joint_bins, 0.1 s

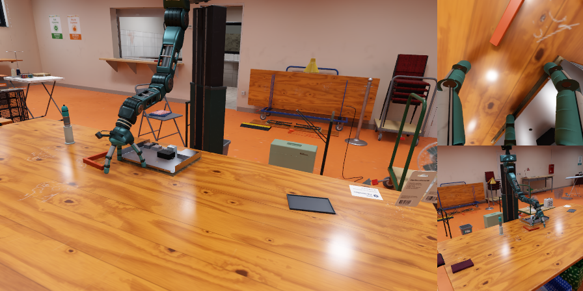R joints -37 23 59 -12 -43 -162, 481 287 23, 1 1 -100, -91 -42 -1, 146, tips 0 -84 153, 66 38 155, -73 42 152. Torso joints 750. Base. Camera 783 1357 494, -56 -76 -34, -81 58 5

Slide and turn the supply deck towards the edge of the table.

129 125 133 126 125 132 255 128 128 128 129 129 128 128 128 128 128 128 128 128
